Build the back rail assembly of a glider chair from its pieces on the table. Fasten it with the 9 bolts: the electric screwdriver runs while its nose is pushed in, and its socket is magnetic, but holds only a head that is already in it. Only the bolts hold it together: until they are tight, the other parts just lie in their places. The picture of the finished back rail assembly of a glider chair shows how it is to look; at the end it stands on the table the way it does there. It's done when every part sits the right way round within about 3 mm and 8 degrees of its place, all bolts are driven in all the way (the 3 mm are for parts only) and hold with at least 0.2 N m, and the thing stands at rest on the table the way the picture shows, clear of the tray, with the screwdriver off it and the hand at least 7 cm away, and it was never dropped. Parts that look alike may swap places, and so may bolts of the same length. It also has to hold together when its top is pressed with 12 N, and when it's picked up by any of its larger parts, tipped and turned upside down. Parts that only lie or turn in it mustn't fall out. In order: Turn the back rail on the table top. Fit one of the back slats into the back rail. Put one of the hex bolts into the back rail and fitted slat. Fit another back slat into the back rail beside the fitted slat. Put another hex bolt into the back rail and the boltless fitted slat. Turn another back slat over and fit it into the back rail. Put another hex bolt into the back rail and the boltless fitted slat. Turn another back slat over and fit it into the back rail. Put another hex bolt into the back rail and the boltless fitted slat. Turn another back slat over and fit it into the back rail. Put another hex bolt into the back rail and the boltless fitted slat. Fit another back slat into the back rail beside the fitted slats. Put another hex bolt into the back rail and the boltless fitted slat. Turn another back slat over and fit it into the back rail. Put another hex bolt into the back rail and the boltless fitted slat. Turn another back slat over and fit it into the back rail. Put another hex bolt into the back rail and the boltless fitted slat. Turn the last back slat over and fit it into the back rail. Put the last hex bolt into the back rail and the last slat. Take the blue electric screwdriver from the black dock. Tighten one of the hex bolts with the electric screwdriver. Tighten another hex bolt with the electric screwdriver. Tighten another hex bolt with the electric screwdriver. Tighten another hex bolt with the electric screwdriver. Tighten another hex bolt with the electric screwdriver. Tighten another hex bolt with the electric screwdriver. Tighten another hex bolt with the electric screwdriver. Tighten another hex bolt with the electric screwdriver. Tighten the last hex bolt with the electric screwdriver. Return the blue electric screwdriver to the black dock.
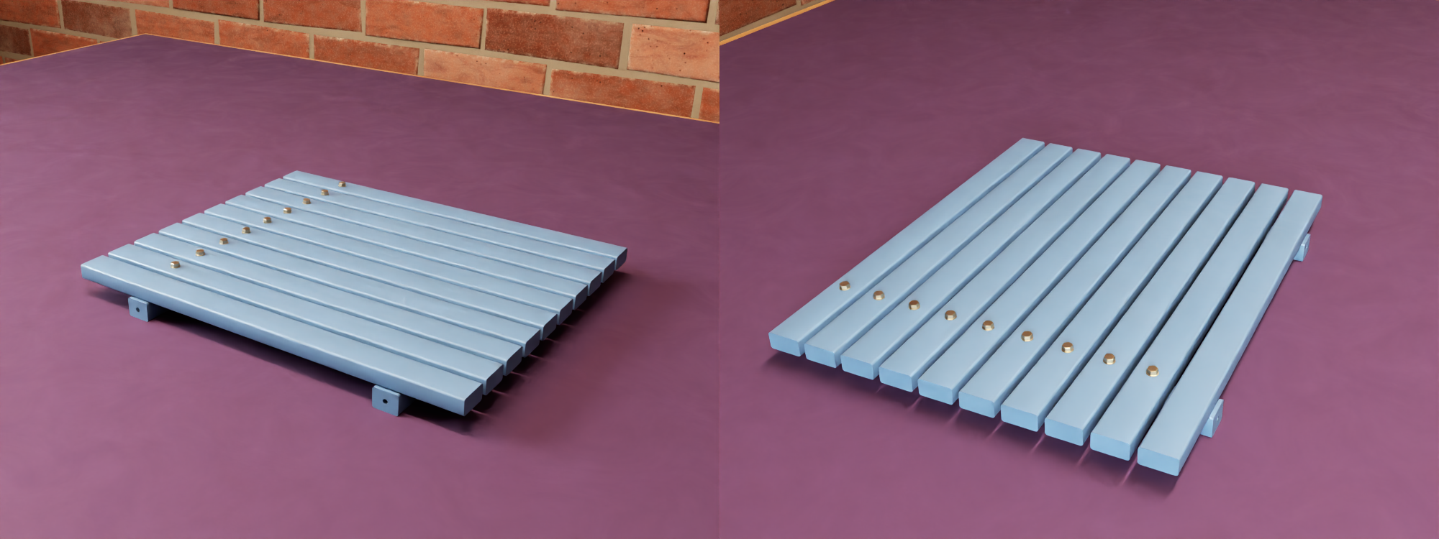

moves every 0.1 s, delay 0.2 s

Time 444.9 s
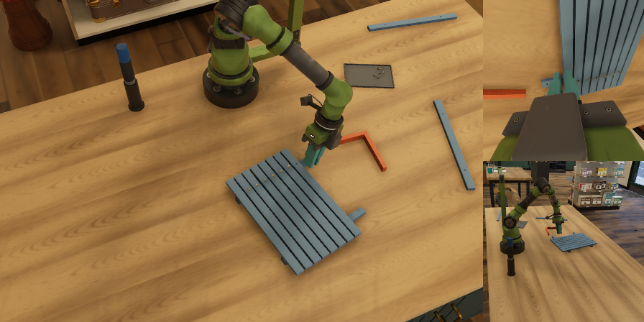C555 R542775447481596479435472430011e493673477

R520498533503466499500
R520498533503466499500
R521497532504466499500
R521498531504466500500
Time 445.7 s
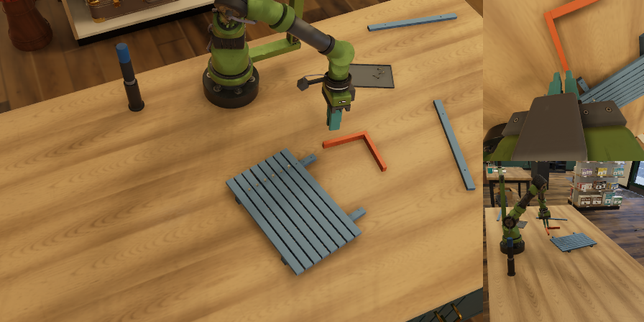C555 R560772476505598481529481406011e494672478

R519500532503466502500
R518500531503466502500e516512489
R519500531502466502500
R520500532502466502500
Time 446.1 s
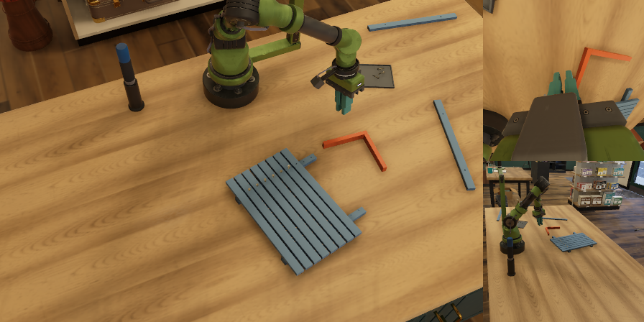C555 R569772490510599490573486433011e501676474

R520500533501467503500
R519501533501466503500e530514497
R518502533501466503500
R518503533500466503500
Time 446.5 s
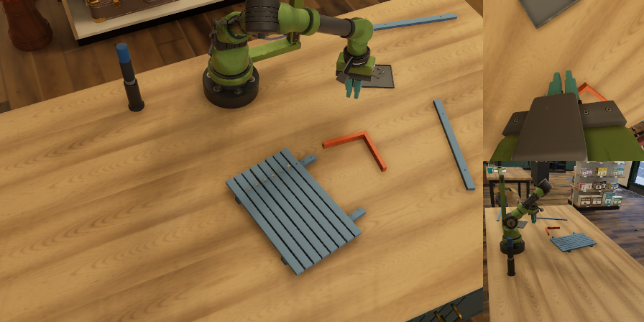C555 R578772505509600498597490478011e513681473

R519503533499466502500
R520503532499466502500e534515510
R521503532499466503500
R520505531499468503500
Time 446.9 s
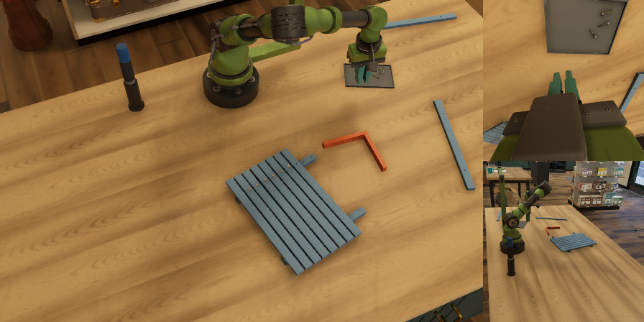C555 R586774520505600501595495530011e528687476

R517508527499472502500
R513511521499478501500
R509514514499486500500
R506513507500492500500
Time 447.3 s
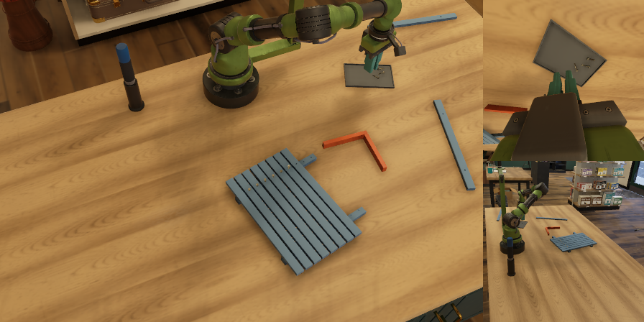C555 R594777532500600501572499570011e541693484

R503511502
R500507501
R500503500
hold
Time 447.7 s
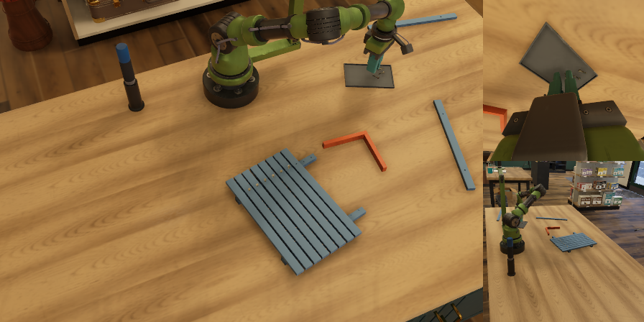C555 R596782535500600500564500577011e544696486

hold
hold
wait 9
R503502497
R508504494
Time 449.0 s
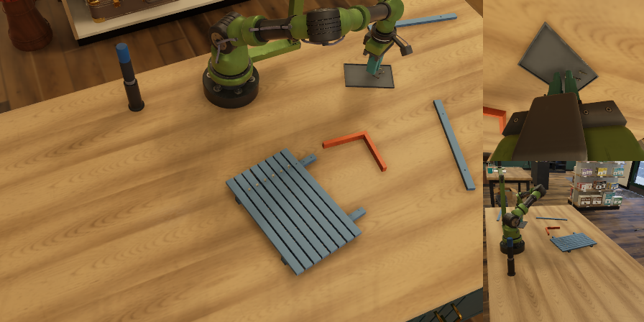C555 R596782535500600500564500577011e544696486

R513507491e505510498
R515509489500499499500
R512509492
R506507496
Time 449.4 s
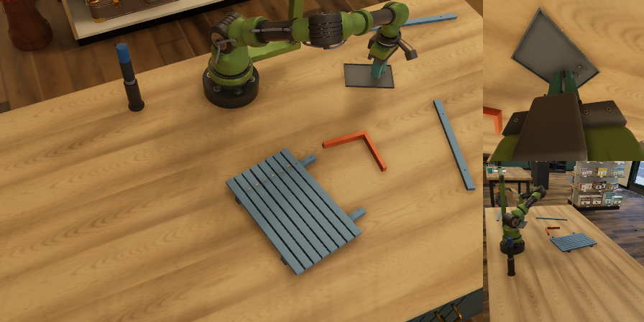C555 R601785531500600500564500577011e546700485

R502505499
R501504500
hold
hold
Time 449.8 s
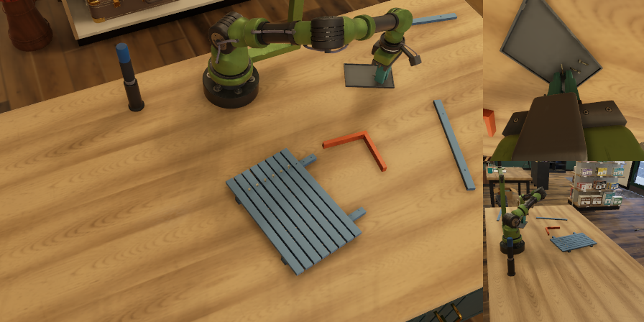C555 R603788531501600500563499577011e547701485

R500500500500500500496
hold
hold
hold
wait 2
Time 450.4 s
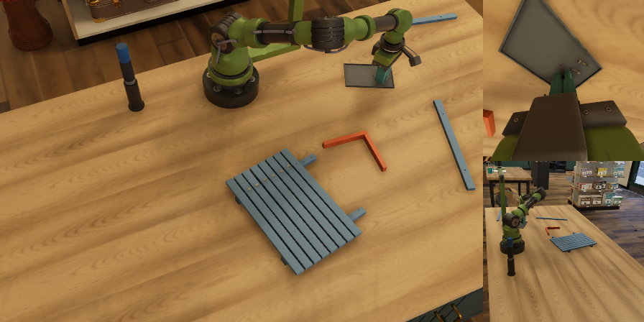C555 R603788531501600500564499577006e547701485

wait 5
R499496500
R499491500
R500483500
R500477499500502500500
R497476496500508500500
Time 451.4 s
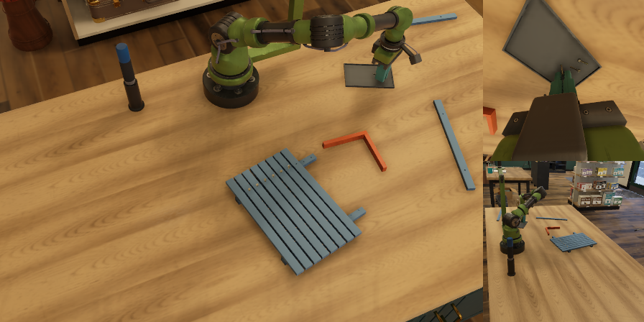C555 R603784531501600500563499577006e545699485

R493480493500514501500e489489496
R489486490500522501500
R484491486500530500500
R483494484500533500500
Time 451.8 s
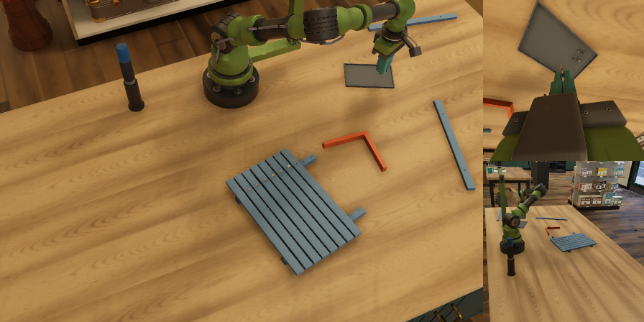C555 R600775527500600500579500562006e540693484

R483496483500533500500e482491490
R483497483500533500500
R484498483500534501500
R484500483500534501500
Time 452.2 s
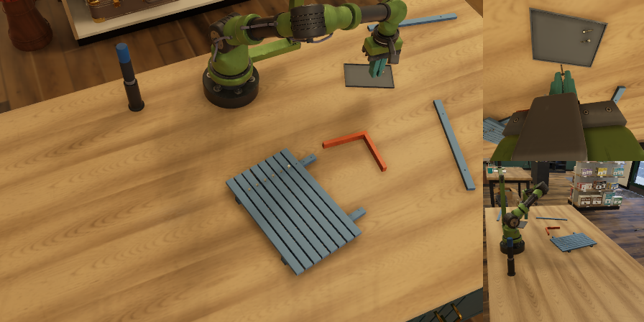C555 R592773520501600500599499515006e531688479

R484501483500534500500e482492493
R483502484500533500500
R483503484500533501500
R484506483500534501500
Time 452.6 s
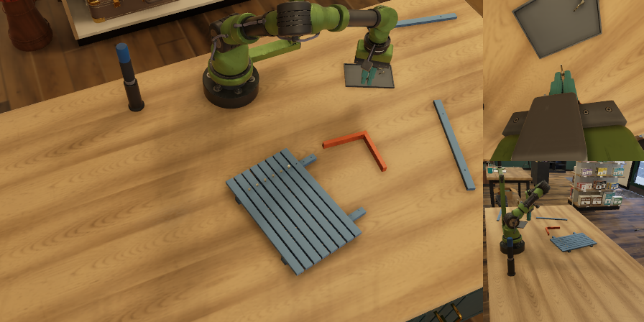C555 R585773513501600500593500464006e523684477

R485508484500533500500e486496496
R487512487500528500500
R490517489500522500500
R494521493500513501500
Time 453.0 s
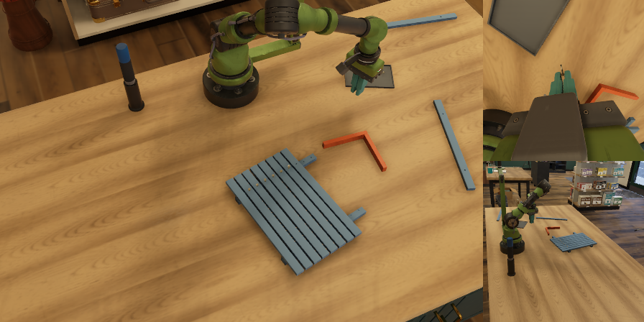C555 R578777506500600500565500424006e517682475

R497523498500505501500
R499520500499502500500
R500515500
R500509500
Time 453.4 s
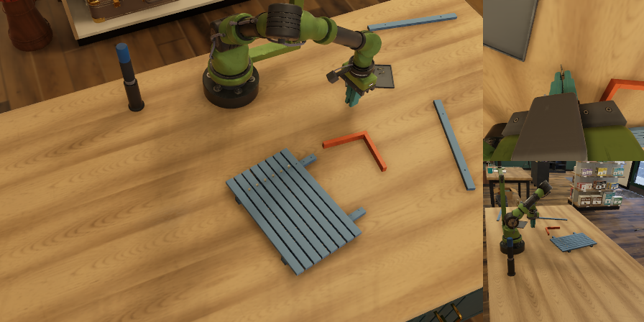C555 R577786504499600500555500416006e520685474

R499504500501500500503
hold
hold
hold
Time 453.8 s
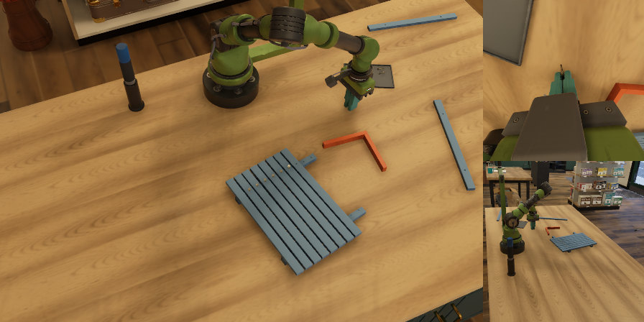C555 R576789504500600501555501416009e521686473

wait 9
R500500500500500500505
R500499500
R501496500501499498500e494500496
R501493501503499494500
R502492502506498490497
